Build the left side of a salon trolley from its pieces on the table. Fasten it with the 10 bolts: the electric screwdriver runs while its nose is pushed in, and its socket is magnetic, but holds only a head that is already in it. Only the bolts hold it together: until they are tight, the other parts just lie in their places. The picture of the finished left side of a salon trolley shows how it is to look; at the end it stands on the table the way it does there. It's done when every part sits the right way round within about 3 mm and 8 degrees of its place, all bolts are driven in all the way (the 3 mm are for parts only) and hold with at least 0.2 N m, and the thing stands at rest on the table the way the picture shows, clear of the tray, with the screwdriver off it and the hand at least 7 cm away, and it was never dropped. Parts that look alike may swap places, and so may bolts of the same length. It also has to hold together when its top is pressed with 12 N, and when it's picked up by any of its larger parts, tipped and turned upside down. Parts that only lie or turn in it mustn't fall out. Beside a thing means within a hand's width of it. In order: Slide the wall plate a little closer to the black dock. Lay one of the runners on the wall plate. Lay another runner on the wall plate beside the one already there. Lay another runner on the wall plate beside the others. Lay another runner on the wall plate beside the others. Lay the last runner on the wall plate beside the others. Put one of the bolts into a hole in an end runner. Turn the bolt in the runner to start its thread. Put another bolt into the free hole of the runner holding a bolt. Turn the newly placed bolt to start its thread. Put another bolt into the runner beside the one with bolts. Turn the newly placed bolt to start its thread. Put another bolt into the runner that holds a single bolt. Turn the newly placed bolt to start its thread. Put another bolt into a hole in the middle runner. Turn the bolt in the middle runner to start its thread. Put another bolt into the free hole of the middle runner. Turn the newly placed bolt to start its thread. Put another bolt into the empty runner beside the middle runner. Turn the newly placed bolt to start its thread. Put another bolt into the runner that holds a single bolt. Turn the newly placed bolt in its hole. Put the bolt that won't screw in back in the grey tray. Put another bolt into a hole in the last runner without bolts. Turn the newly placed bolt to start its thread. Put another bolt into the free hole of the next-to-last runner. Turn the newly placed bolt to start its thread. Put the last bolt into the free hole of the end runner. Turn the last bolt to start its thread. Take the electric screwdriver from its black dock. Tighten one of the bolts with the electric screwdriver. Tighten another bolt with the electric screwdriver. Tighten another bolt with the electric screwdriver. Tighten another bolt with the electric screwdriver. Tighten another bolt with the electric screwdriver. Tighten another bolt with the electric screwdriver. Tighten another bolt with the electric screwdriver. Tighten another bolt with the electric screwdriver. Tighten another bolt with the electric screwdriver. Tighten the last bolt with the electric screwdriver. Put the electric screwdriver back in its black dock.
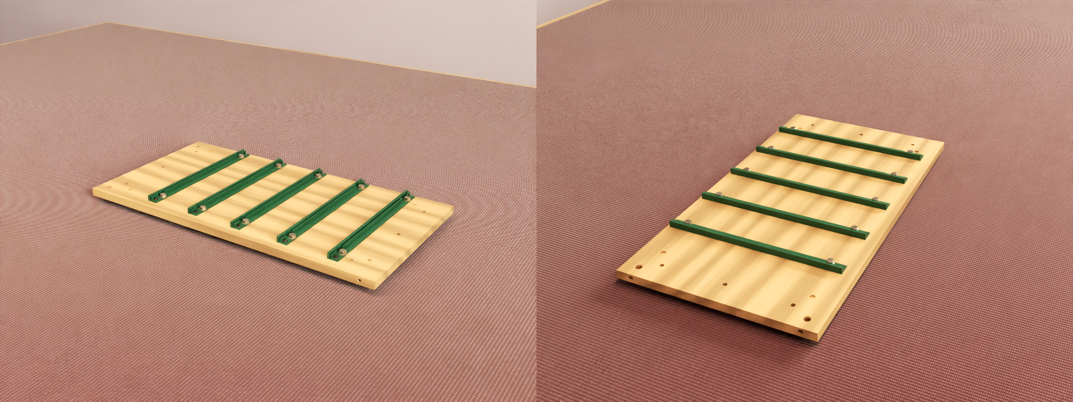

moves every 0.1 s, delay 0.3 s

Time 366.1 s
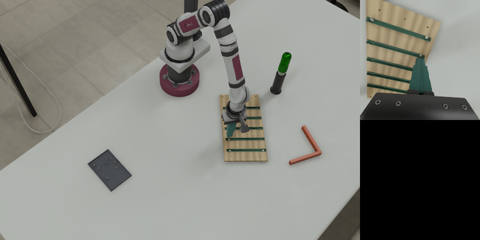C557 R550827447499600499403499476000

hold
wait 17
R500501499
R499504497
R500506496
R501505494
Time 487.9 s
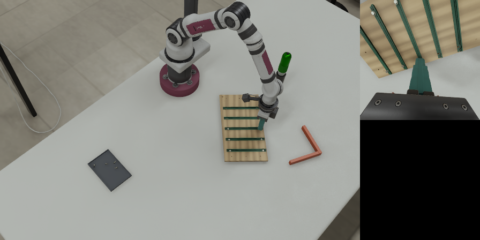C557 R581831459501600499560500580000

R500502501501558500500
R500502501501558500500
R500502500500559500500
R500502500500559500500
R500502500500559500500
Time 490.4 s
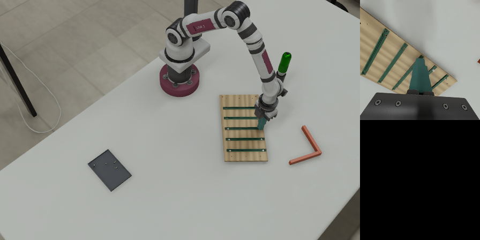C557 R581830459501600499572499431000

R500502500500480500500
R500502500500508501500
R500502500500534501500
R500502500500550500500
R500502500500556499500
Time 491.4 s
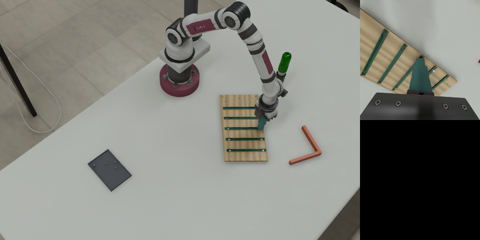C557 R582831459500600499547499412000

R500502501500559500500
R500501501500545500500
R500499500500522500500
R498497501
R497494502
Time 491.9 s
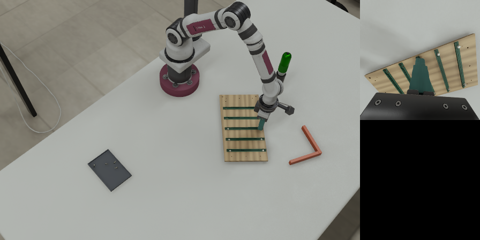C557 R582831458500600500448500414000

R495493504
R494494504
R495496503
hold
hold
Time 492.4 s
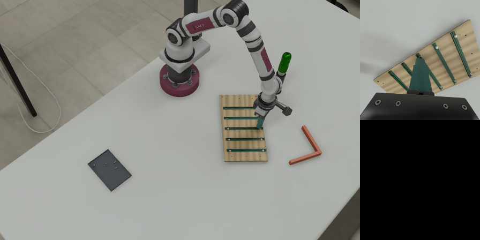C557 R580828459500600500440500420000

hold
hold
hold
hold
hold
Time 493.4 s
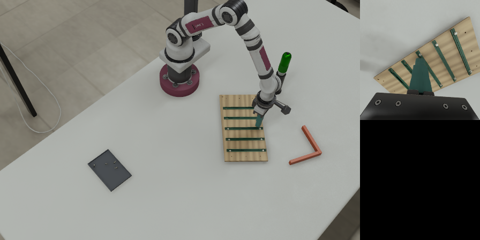C557 R579828460500600500440500420000

hold
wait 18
R498500500500499500500
R496499499500497500500
R489498496500491500500
R480498493500484500500
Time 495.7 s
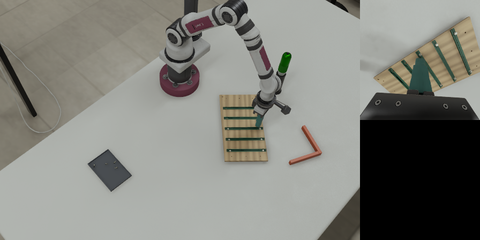C557 R579828460500600500440500420000

R469497490500476501500
R462496488500470501500
R457497486500467501500
R455497486500465501500
R455497487500465502500
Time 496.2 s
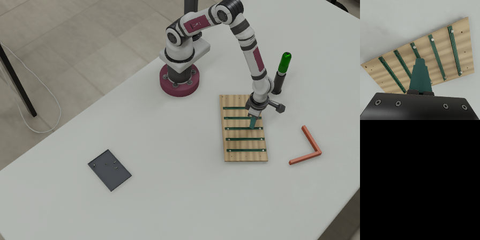C557 R571827457500600500459500409000

R454497488500465502514
R454498488499465502510
R454499488499465502500
R454499487499464502500
R455499486500465502500
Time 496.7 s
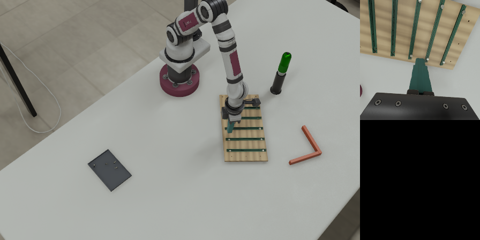C557 R548825451500600499519499402000

R455500485499465502500
R455501485499465502500
R455500484499465502500
R455500483499465502500
R456501483499465502500
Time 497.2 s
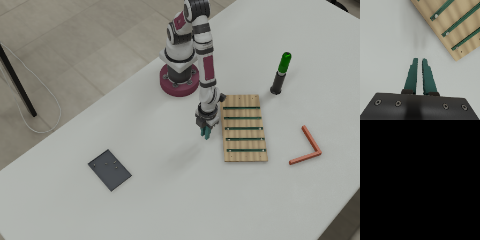C557 R522825444500600497578498438010

R456500483499465502500
R456500483499465502500
R455499483498464501500
R455500484498465501500
R455501484499465502500
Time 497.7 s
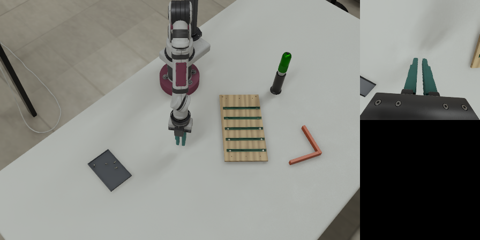C557 R498825436501600496600499496010

R455503485499465502500
R454504486499465501500
R454505487499465501500
R454506488499465501500
R454507490499465501500
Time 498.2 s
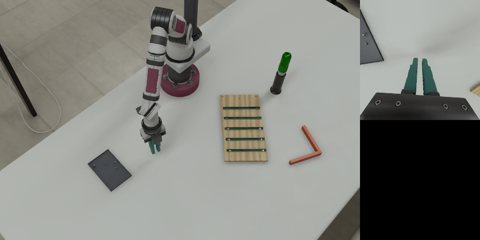C557 R475825428504600496582499557010

R454506490499465500500
R454506491499465500500
R455506492499466501500
R461505494499471501500
R469504496499478501500
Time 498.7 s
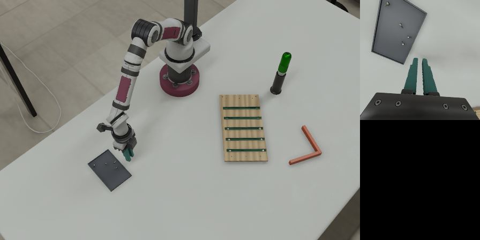C557 R451828422507600498532500595010

R480503498499486501500
R490502499500493501500
R496501499
hold
R500500499500500500500
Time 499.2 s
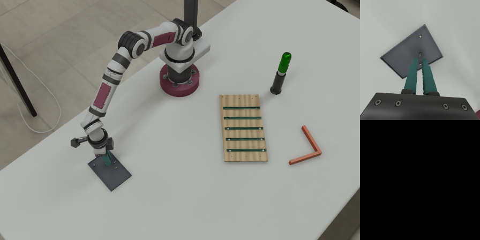C557 R435830420507600500492500600010

hold
R500500500
hold
hold
hold
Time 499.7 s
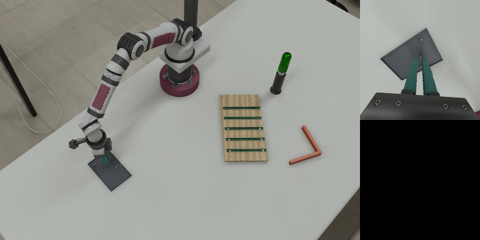C557 R435831420507600501491500600010

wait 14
R497502500
R494504500500499500500
R492505499
R491506499
R494506499500499500500
R497505499
R499505500
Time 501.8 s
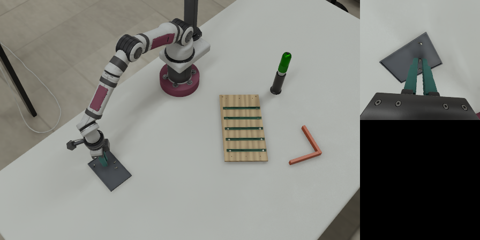C557 R432833420507600501490500600010

R500504500
R501503500
hold
R500500500
R500499500499500500490
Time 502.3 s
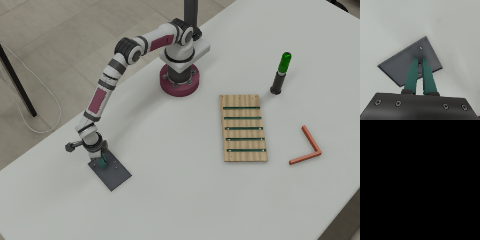C557 R431835419507600501489500599010

hold
R500500500500500500500
hold
hold
hold
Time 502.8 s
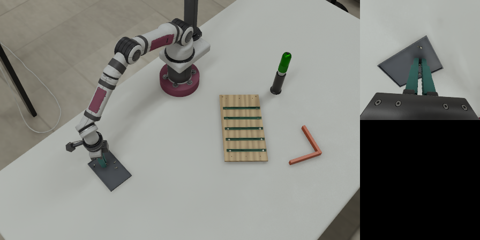C557 R431835419507600500489501599006

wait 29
R500499500
R500497500
R503491501500500501500
R509484501501500503500
R518479502504500505500
R529480503507501507500
R539485505510500510500
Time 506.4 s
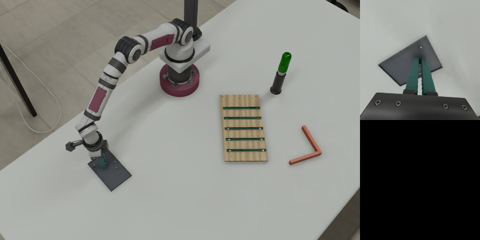C557 R432832420506600500489501599006

R547492508512499512500
R550497510512498514500
R550499511511497516500
R550500513509495517500
R551501515507492518500
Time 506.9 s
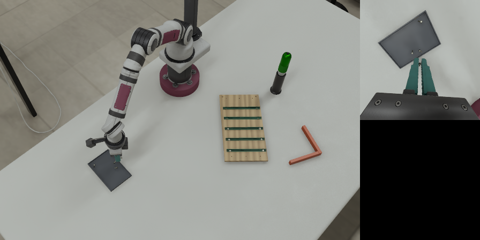C557 R451825422488598514490484598006

R550501516504490519500
R550501517502487520500
R549500519499484520500
R547501521497482520500
R545501523495479519500
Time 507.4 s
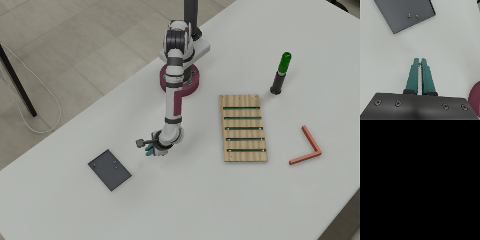C557 R477825429454586521485469594006

R545501525493475518500
R545500526491471516500
R544501526490468513500
R543501526490465510500
R542501527490463508500
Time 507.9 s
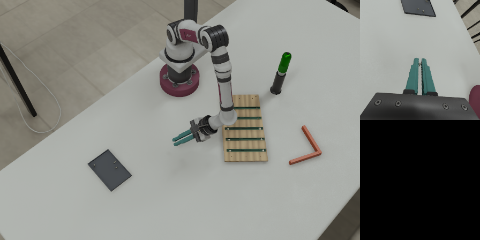C557 R502825441424565489460468586006

R542501527490462505500
R543500527490461501500
R544500526492463496500
R544501525494466491500
R542501523497471488500
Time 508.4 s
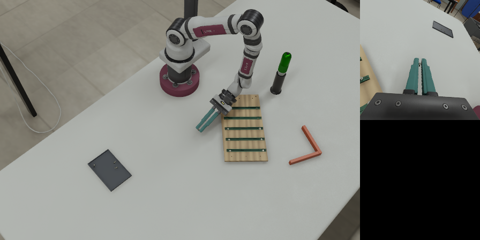C557 R524825455443545432418473551006

R538502521499477486500
R529504516501485487500
R519507510502491491500
R511507505501495496500
R505505502
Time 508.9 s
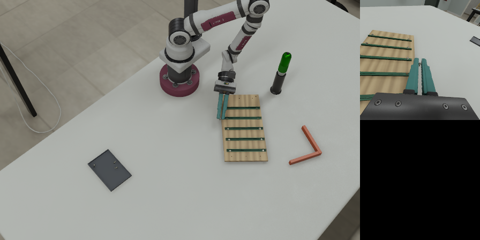C557 R545825467493543410400493505006

hold
R500501500
hold
hold
hold
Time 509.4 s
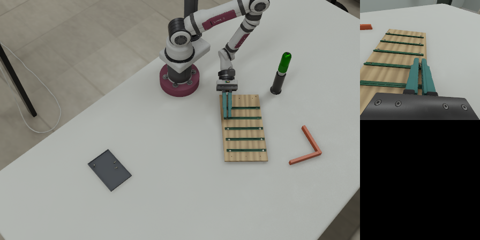C557 R549827469501544410400499499006

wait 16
R501500500499500499500
R501501501495500499500
R501501501494499500500
R501501501
R501502500
R500502500
R500502500
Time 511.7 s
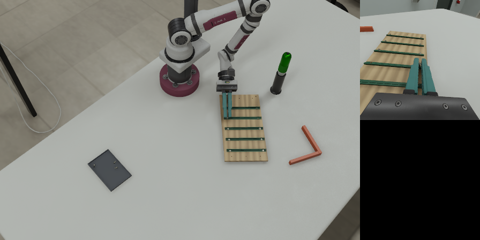C557 R550828469502539408400499498006

hold
R500501500
hold
hold
hold
hold
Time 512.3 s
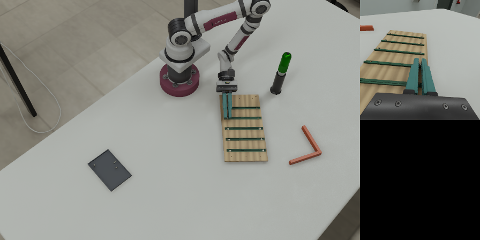C557 R550828469502539408400499498006

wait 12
R499501500
R499502500
R499502500
R500502500
R500502499
R500502499
hold
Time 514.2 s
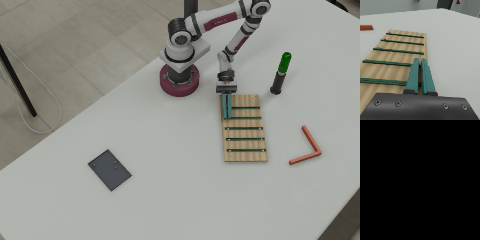C557 R550829469502539408400499498006

R501502500
R500502500
hold
R499502500
R499502499
hold
R500502499
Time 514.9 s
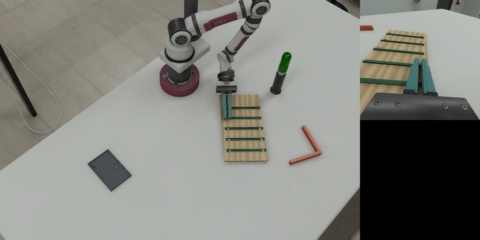C557 R550829469502538408400500498006

hold
R500502500
hold
hold
hold
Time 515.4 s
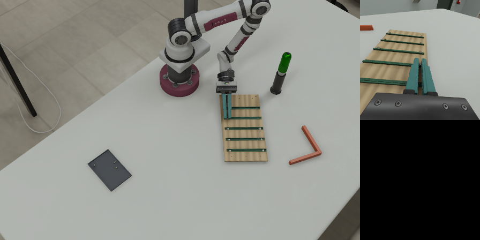C557 R550829469502539408400499498006

R500502499
hold
hold
hold
hold
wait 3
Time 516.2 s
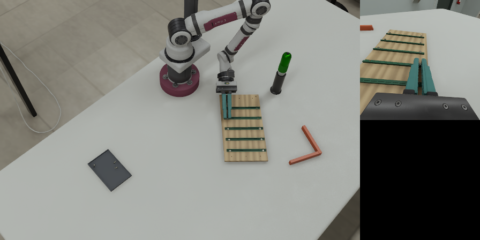C557 R550829469502539408400499498006

hold
hold
hold
hold
hold
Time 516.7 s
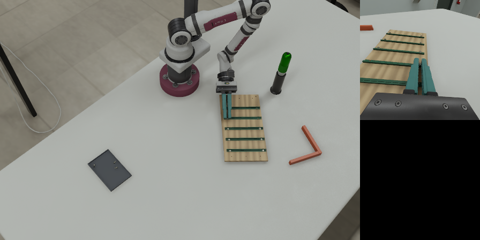C557 R550829469502539408400499498006

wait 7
R500502499501501500514
R500502499500501500507
R500501499500500500500
hold
hold
R500500500
R500498500
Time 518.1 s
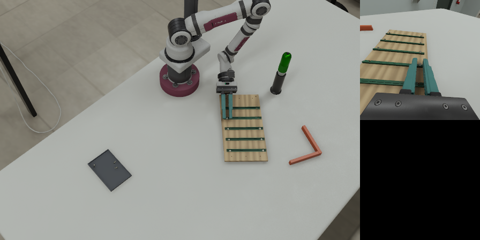C557 R550829469501539408400500498013

R499494501
R499491501501501501500
R500492501502504505500
R500495501504507511500
R499497501510510516500
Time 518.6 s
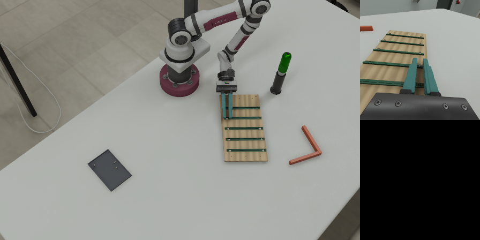C557 R549827469501540408400499499013

R499499501517514518500
R500500502525515517500
R500500503531513514500
R499500503535508510500
R499500503536504505487
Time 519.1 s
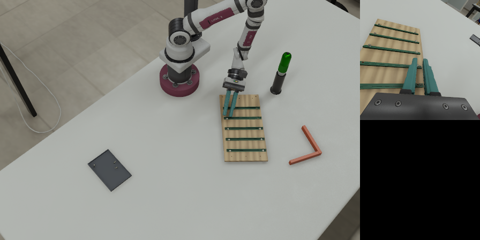C557 R549826469472557423405471514013

R499500503536500499500
R500500503534495494500
R499501503530491490500
R499501503526488487500
R499501503521485485500
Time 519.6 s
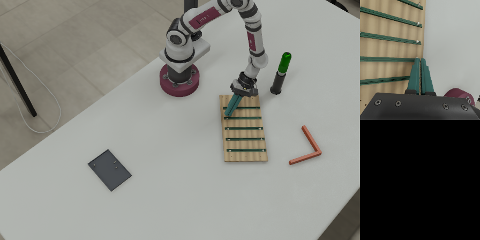C557 R549826471466590472407463496000

R500501503516483484500
R500501502509483486500
R499501501504485490500
R499501501502490493500
R500501501501494496500
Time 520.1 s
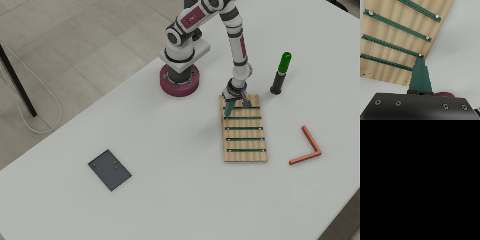C557 R549827472494600498407494463000

R500501501
hold
hold
hold
hold
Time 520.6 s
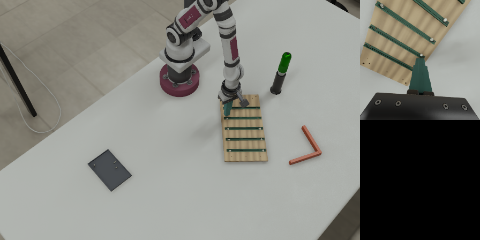C557 R549827472501600499412500453000

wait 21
R500500499
R500502496
R501505494
R502506494
R503505494
R502504496
R501503498
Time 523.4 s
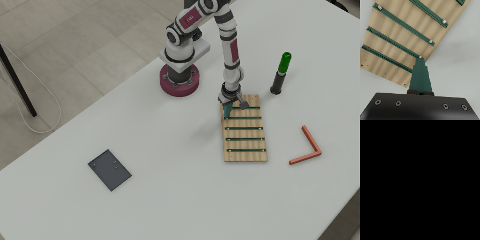C557 R549829470500600500412500453000

R501503499500500500500
hold
R500501500
hold
R499501501
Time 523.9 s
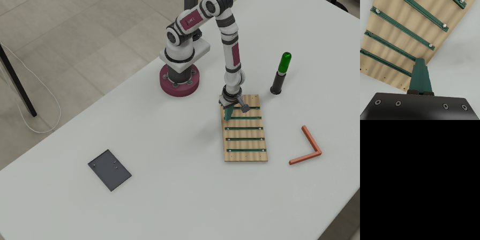C557 R550830469500600500412500453000

R499501502500503500500
R499502502500514500500
R500502501500527500500
R500501500500542500500
R500501500500553500500
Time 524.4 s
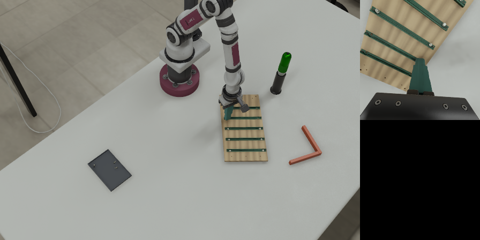C557 R550831469500600500408500461000

R500501500500557500500
R500501500500558500500
R500501500500558500500
R500501500500558500500
R500501500500559500500
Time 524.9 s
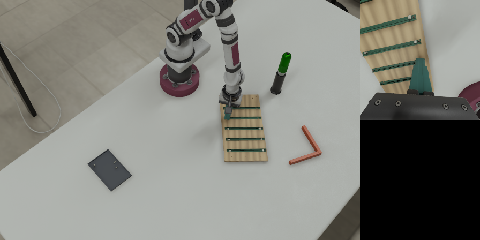C557 R549831469501600500408501538000

R500501500500559500500
R500502500500558500500
R500502500501558500500
R500502500501559500500
R501502500500559500500
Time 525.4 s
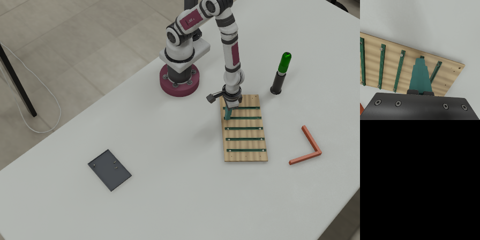C557 R549831470501600499497501600000

R501502500500558500500
R500502500500558500500
R500502500500558500500
R500502500500558500500
R500502500500558500500
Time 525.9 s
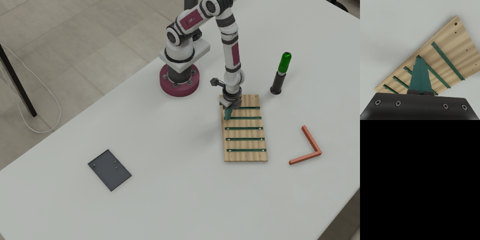C557 R549831470501600499585500552000

R500502500500558500500
R500502500500559500500
R500502500500559499500
R500502500500558499500
R500502500500558500500
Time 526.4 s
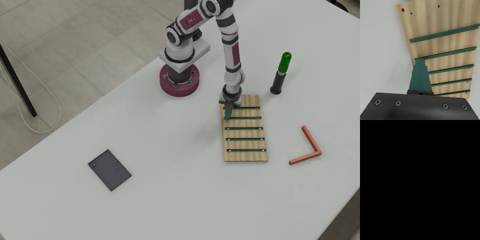C557 R550831471500600499588500452000

R500502500500559500500
R500502500500559500500
R500502500500558500500
R500501500500555500500
R500501500500546500500
